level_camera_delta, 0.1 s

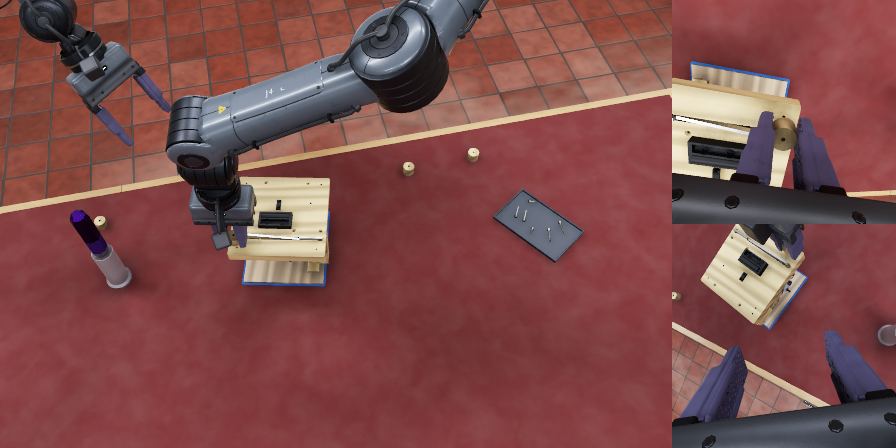R -341 772 710, 46 86 -24, -70 18 -70, 72. L -209 919 575, -1 100 1, -100 -1 4, 22. Base. Camera 1078, -3 84 55, 100 4 0

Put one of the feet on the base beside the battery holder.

R500500500 L501512500500500500478
